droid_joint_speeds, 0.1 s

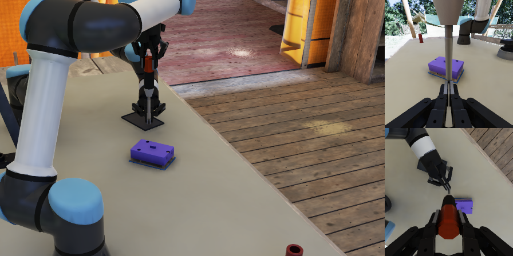R joints 45 25 67 92 90 3, 440 149 299, 0 1 -100, 66 -75 -1, 32. L joints -13 24 120 81 36 22, 448 172 78, -32 -91 -26, -94 34 -1, 2. Camera -117 -1371 876, 39 80 -45, 91 -41 4

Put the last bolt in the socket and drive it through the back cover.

[0.00, 0.00, 0.03, 0.03, 0.00, 0.04, 0.73, 0.00, 0.00, 0.00, 0.00, 0.00, 0.00, 0.99]
